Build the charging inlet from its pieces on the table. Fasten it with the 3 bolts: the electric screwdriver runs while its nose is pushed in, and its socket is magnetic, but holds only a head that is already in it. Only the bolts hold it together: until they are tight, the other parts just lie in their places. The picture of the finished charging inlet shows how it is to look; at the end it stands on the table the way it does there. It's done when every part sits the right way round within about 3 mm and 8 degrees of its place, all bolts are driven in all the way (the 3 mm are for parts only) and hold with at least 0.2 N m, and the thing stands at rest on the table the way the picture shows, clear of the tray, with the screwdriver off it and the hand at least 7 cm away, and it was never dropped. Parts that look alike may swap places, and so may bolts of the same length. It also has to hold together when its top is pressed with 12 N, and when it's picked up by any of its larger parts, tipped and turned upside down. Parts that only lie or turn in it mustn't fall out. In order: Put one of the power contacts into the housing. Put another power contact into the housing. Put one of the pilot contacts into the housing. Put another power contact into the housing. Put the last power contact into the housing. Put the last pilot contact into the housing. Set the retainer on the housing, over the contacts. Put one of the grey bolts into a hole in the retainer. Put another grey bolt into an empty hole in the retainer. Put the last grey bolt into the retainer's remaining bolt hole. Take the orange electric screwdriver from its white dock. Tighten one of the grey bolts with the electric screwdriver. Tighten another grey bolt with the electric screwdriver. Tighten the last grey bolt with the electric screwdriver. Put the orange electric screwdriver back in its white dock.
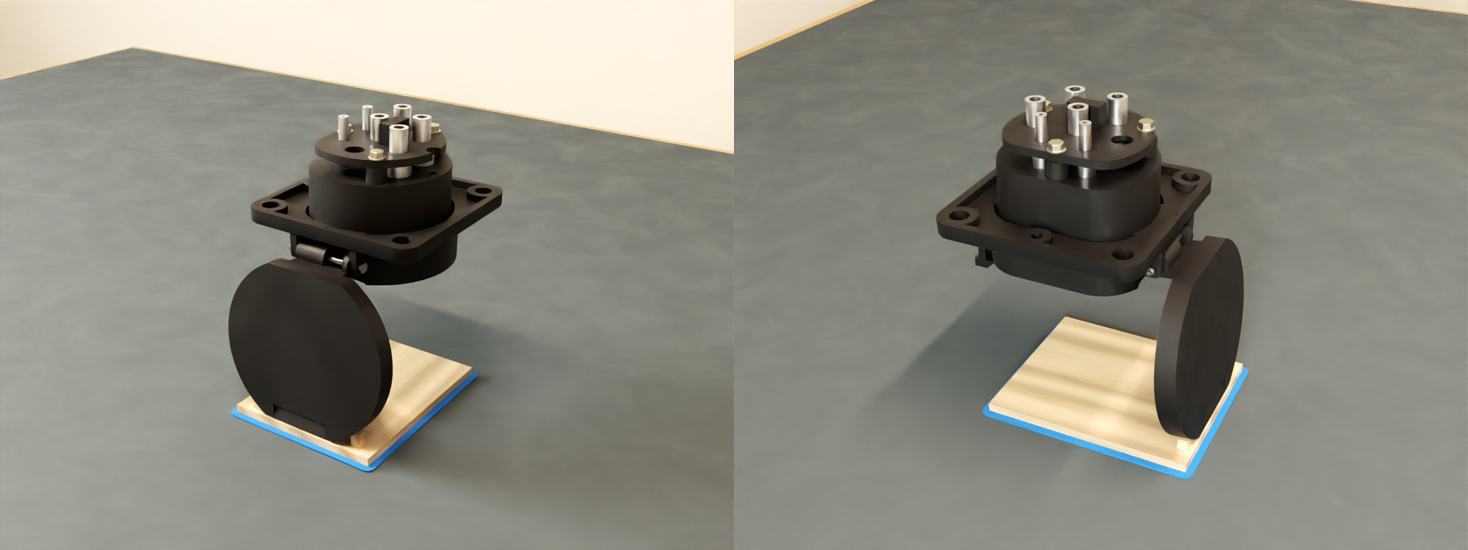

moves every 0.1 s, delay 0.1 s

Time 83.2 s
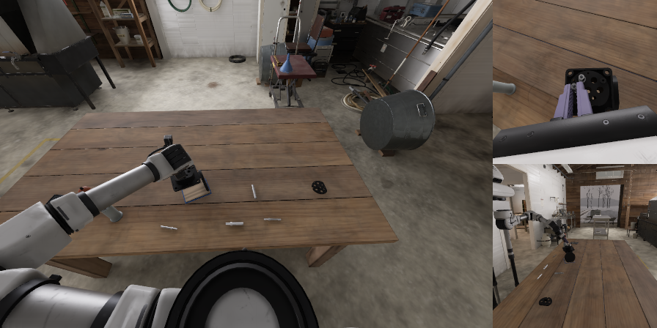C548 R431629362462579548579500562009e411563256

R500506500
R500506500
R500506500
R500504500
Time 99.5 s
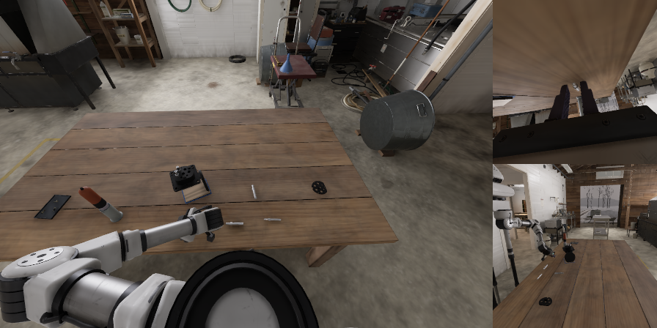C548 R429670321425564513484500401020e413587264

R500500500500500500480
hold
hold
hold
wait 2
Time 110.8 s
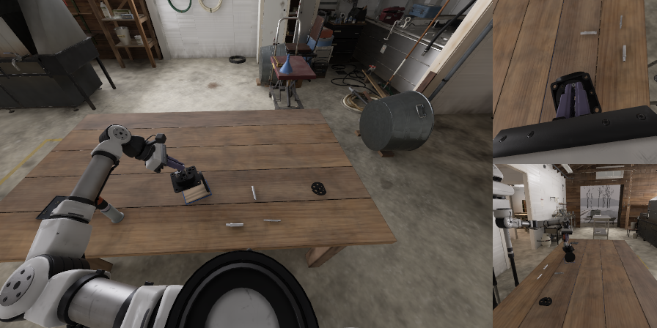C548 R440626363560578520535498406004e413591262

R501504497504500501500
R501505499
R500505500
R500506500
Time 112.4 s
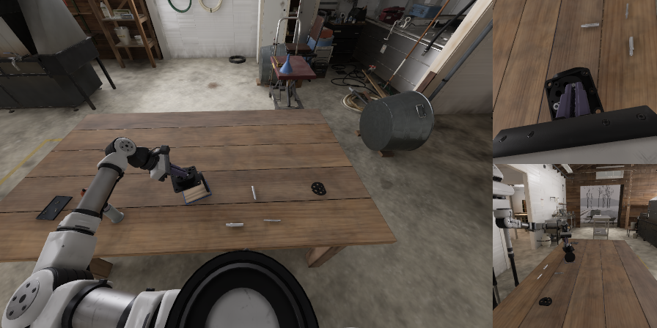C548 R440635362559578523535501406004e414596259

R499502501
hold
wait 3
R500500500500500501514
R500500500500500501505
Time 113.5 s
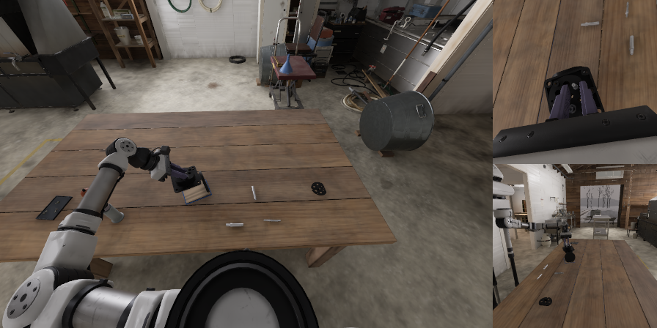C548 R440635362558578522535501406009e414596259

hold
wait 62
R499497500
R498488499
R496477498500501500500
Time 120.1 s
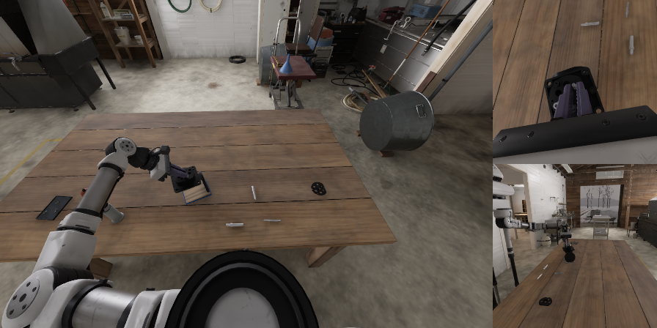C548 R440633362558578522535501406009e414594259

R492470496500504501500
R493472496500509502505
R501482498500517504500
R510494500499525506503
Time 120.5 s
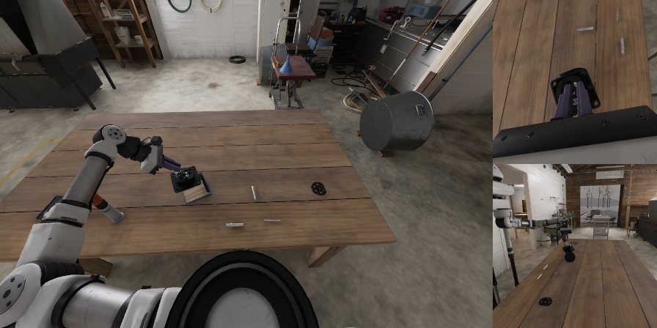C548 R438623361558580515522502403009e413587263

R515500501499528508500
R515502501500528508504
R514502500501528508500e507492529
R513502501501528507505
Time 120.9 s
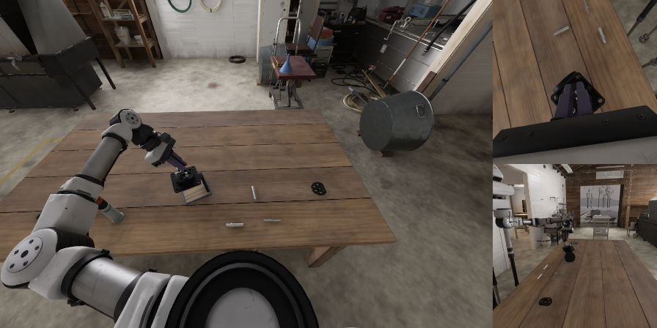C548 R444623361550586493482502402009e415582275

R512503503502528507500e507482525
R512504503503528507506
R512503503504528507500e507483520
R512504503504528507500e507483518
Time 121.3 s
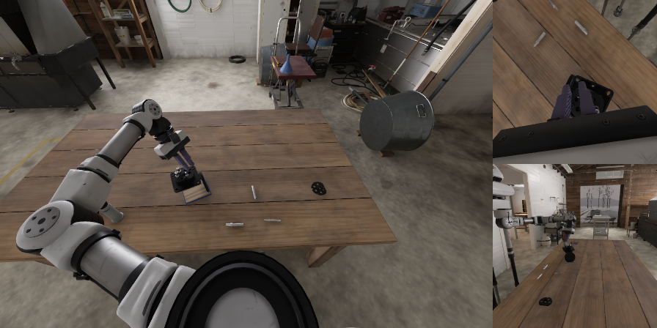C548 R449623362535591478444502417015e418575285

R512504504505528506500
R512504505506528505500
R513505505506528504505
R513505506506528504503
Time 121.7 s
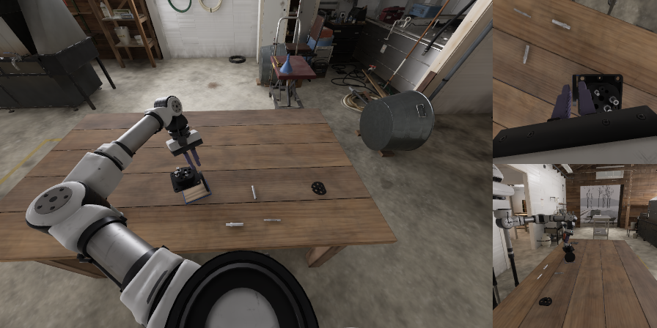C548 R454625364518595475415502447020e421571291

R513505506507528504500
R512505506508528503500
R512505506508528502500
R513505507507528501500
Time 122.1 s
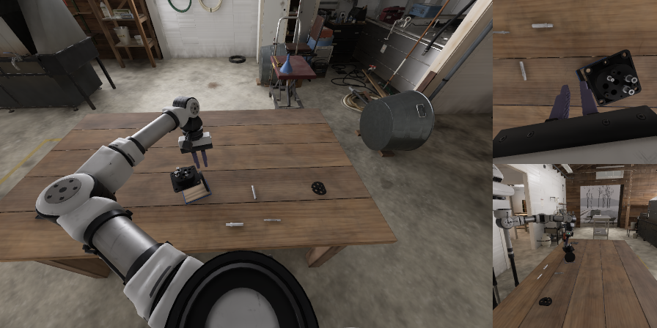C548 R459628366505598480401502485018e423570294

R514506507507528500500
R515506507508528499503
R515507507508528498500
R515507507507527498504
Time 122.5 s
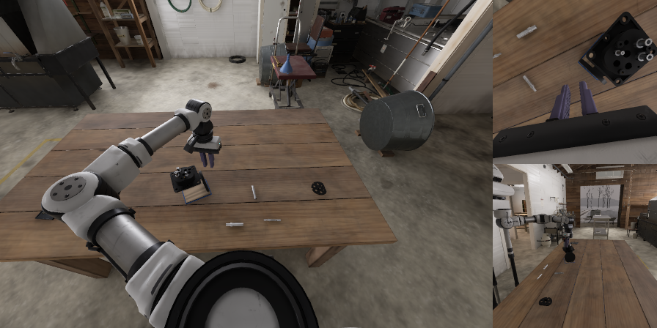C548 R465630369499600491403502526021e423571295

R515507506507527497500
R516507507507528496500
R516507507507528496500
R517507507506528495500
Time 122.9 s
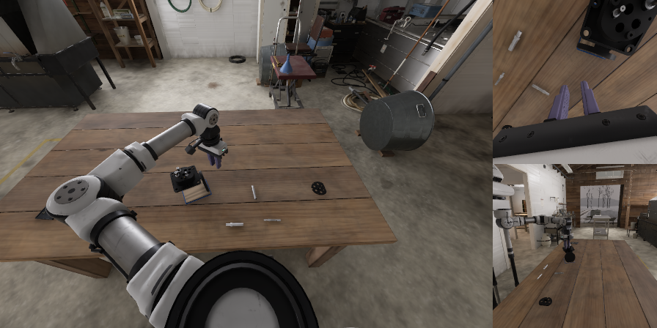C548 R472633372502600500421501562022e423574295

R517507506505528495505
R517507506505528494503
R516508505504528493500
R516508505504528493500
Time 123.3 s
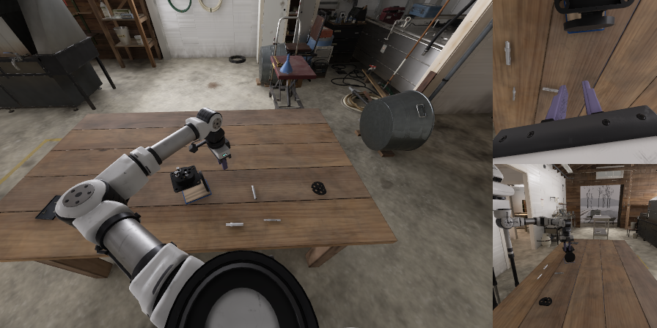C548 R479636375512599505452501588027e424579295

R518508505503528493500
R518508505502528493500
R517509505501528492500
R516509504501528492500
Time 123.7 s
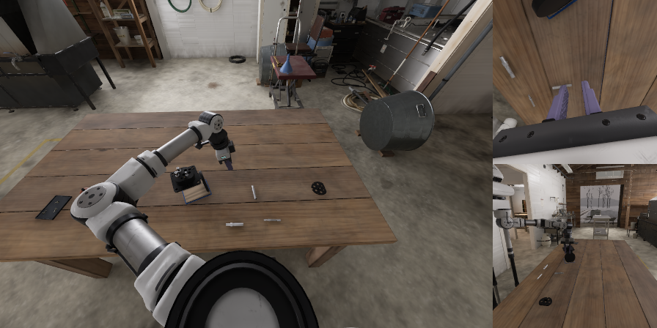C548 R486639377523597501491501600025e426584298

R517510503500528492500
R517510502499528493500
R516510502498528493504
R515509502498528493500
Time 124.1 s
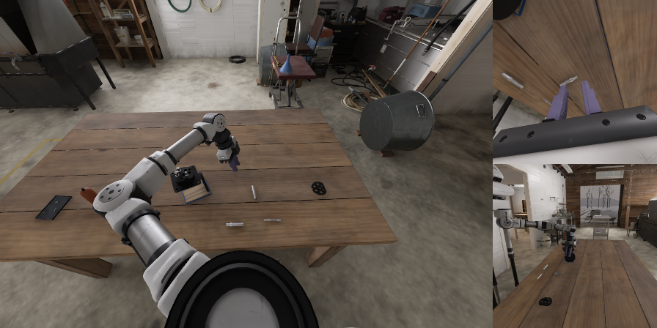C548 R493643378532594489531501595025e432589305

R515510502497528493500
R515511501496528493497
R515511501495528494500
R514511501495528495500
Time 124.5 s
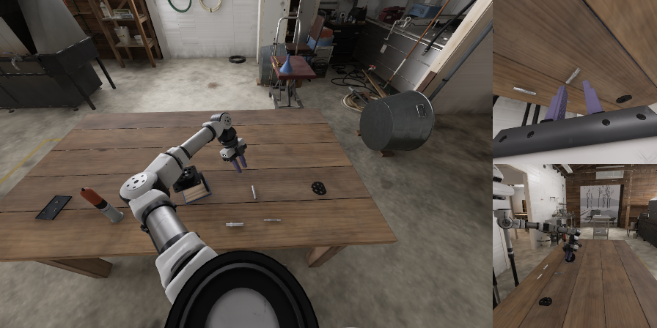C548 R499648378533590470566501575029e441591314

R514511501495528495500
R513512501494528496500
R513513502494529496500
R512514502494527497500e542494525
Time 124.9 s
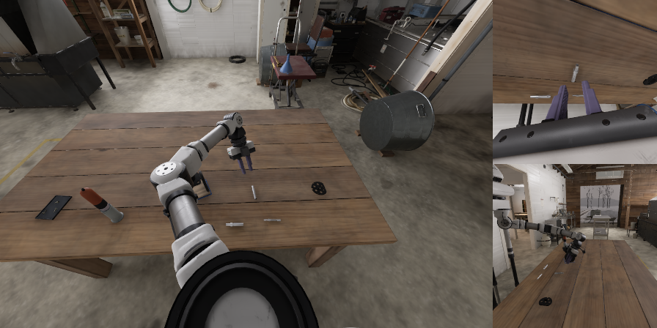C548 R505653379522585451591500542026e456592325

R510517499495523498500
R508518497496517499500
R505520495498509499500
R502517496
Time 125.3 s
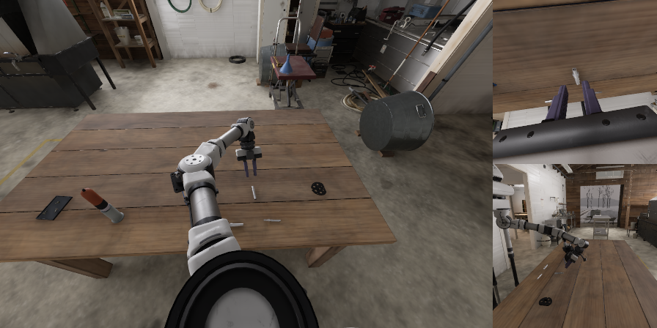C548 R508661378511581442598500518026e468594330

R500509498
hold
R500500500
hold
hold
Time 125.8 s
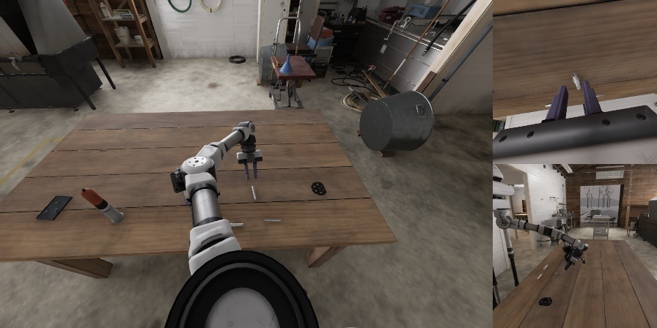C548 R508663377511581442598499518026e468595330

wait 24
R501504496
R503510490
R503515487500501500500
R503515488
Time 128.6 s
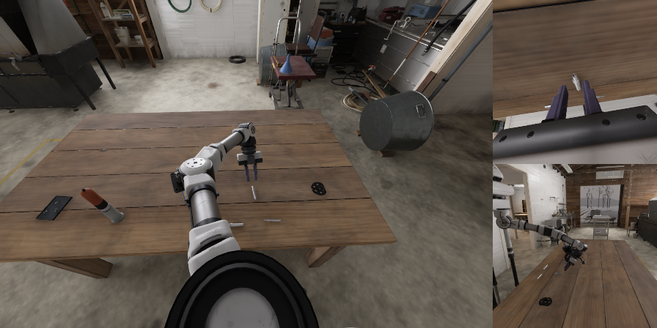C548 R509666375511581443598500518026e466597328

R502512491
R501510494
R501509496
R501508497
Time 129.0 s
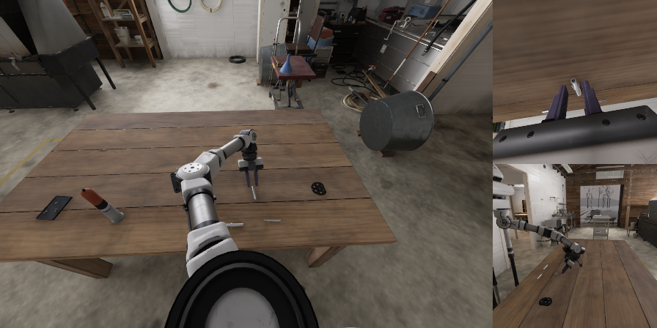C548 R510671371511581442598500518026e465599327

R501505498
hold
hold
R500500501500500500474
hold
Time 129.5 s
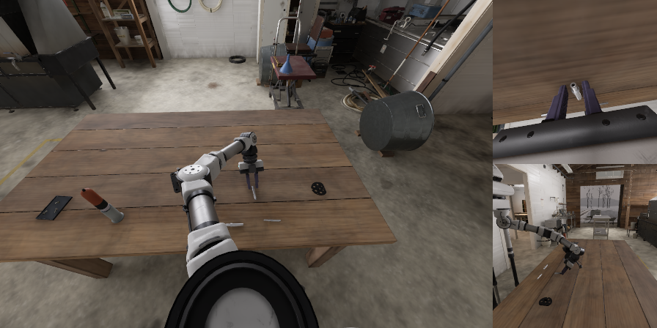C548 R510673371511581442598500518026e465600327

R500500500
hold
hold
hold
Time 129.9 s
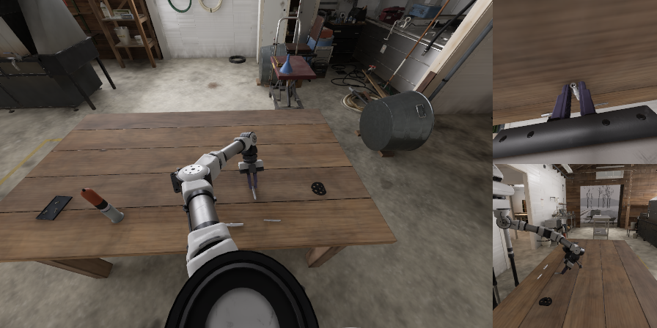C548 R510673371511581442598500518010e465600327

hold
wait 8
R499492500
R499480501
R491470501506498502500
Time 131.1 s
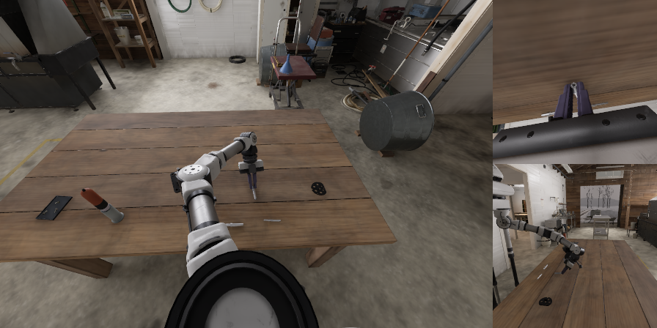C548 R510671371511581442598500518009e463598327

R480467500513494504500
R468467500520491507500
R461468500523490508500
R458469500524489510500
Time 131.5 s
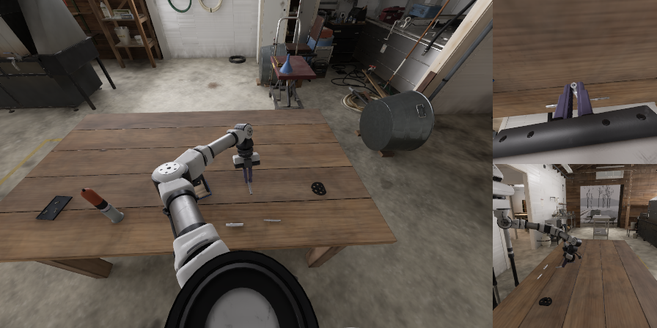C548 R500657371508592462596502526009e444588317

R457470501524489512500
R457471501523489514500
R456472501521488516500
R456471500520488517500
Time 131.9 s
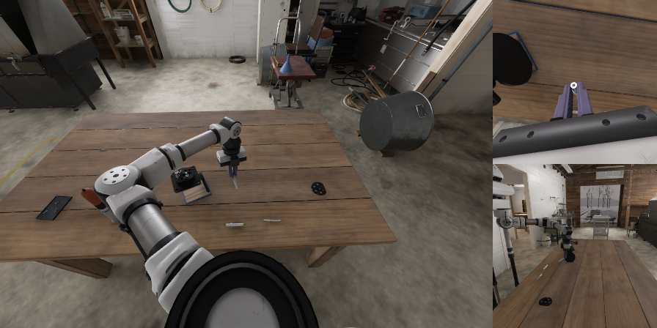C548 R482645371494600496590507543009e428575303

R456470500519488519500
R457469499518488520500e489471481
R457469498516487521500
R460471497514488520500
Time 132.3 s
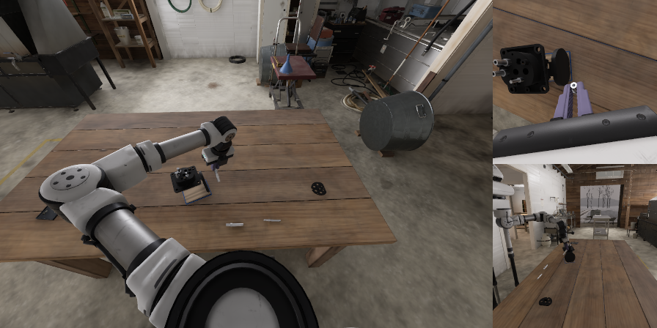C548 R464633371466592518577516561009e423563294

R466475496511489518500
R471479496508491516500
R475480497507492514500e502487499
R476481497506492514500
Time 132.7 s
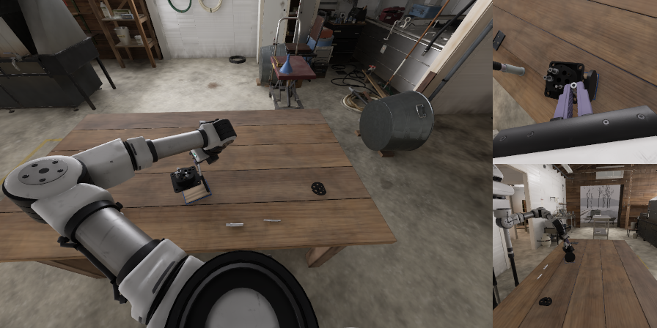C548 R450623369442577524562523575009e423555292

R477482497506492513500
R478488497505493513500
R481496497505493511500
R487506499503495508500
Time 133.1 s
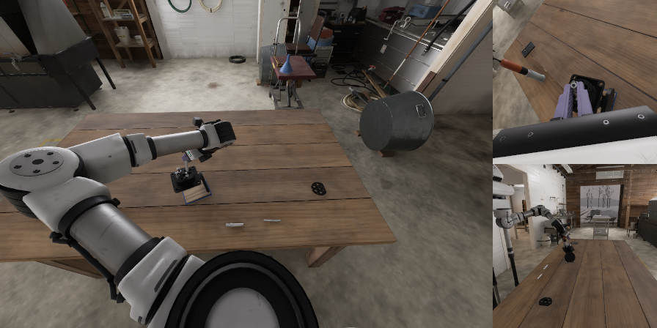C548 R441617368426563523549527583009e425551293

R494514500
R498513500
R500506500
hold
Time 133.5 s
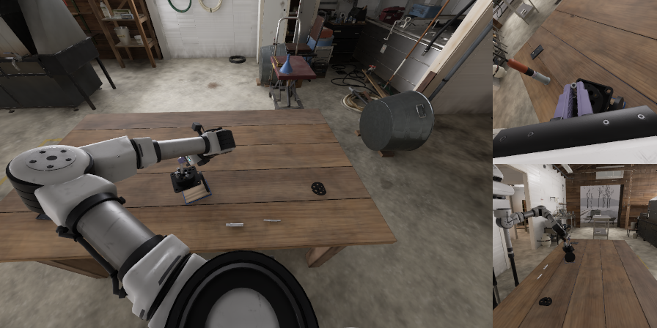C548 R438621368422559522545528585009e425553295

hold
hold
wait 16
R500502500
R500505500501500500500
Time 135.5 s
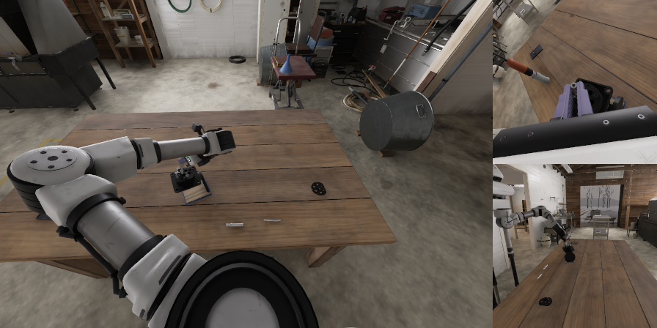C548 R438621368422559522545528585009e425553295

R500507501501500499500
R500507500
R500506500
R500505500
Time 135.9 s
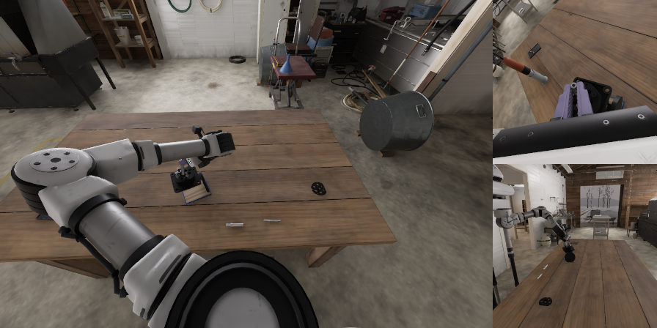C548 R438624368423560522545527585009e425555295

R500503500
R500502500
hold
R501501500
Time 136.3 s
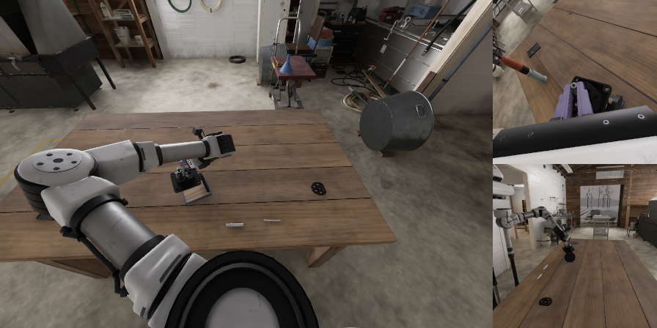C548 R438625368423560522545527585009e425555295

R501501501
R500501501501500500500e498505499
R500501501502500499500
R500501500505500497500
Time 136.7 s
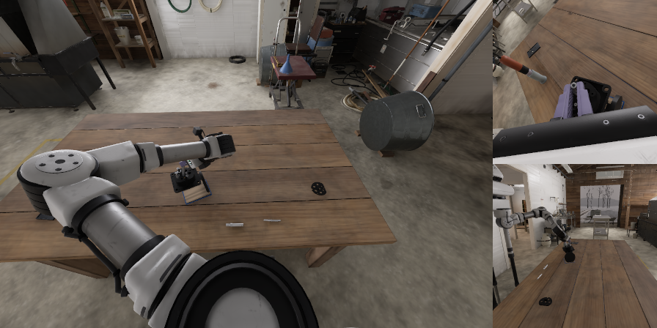C548 R438625368423560523545526585009e425557295

R500500498507501496500
R499501497509501495500
R499501496508500495500
R499502497507500496500
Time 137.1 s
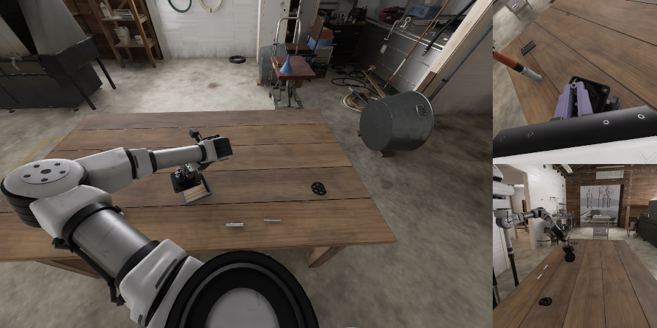C548 R438625367426561529546514587009e422558290

R499502497507500496500
R498503496507500496500
R498503496507500496500
R498504496505500497500
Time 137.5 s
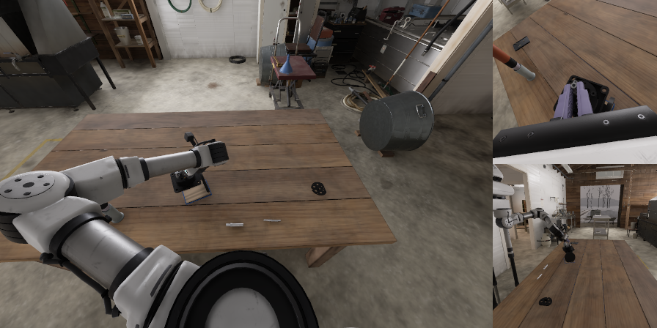C548 R437626365430562535547503588009e419559284

R498504497504500498500
R499505498
R500505500
R500506500
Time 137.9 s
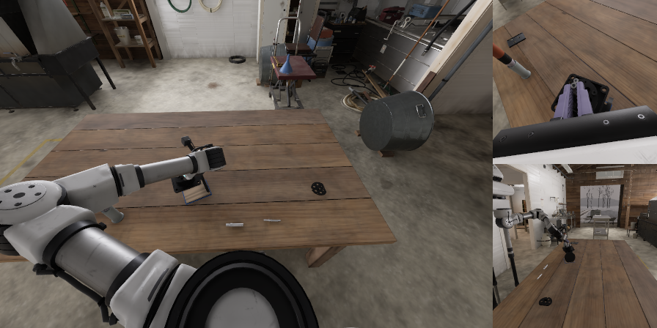C548 R437628364431562537547499588009e418560282

R500506500
R500506500
R500505500
R500505500
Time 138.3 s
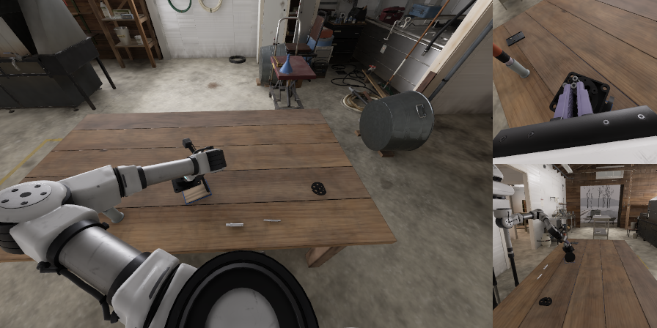C548 R437631365431562537547499588009e418562283

R500506500
R500506500
R500506500
R500506500
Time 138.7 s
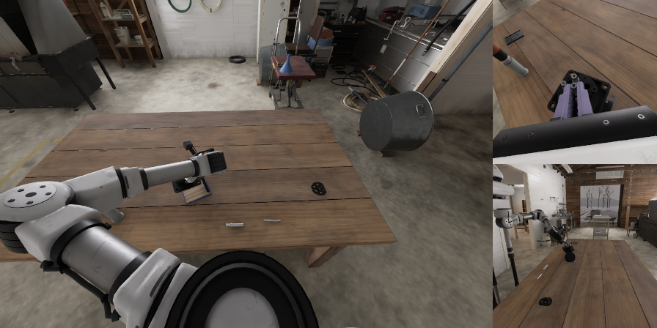C548 R437633365431562537547499588009e418563283

R500506500
R499505500
R499504500
R500503500
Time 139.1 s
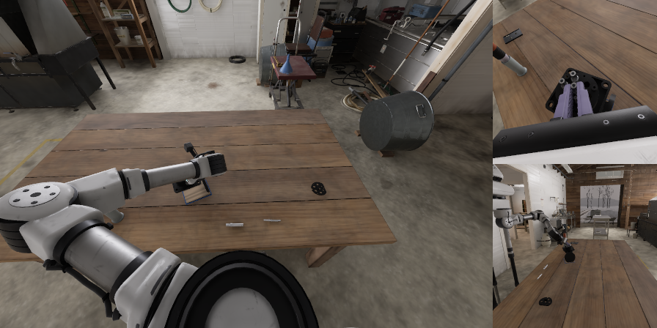C548 R437635365431562537547499588009e418564284

R500503500
hold
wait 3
R499503500500500499515
R499503500500500499504
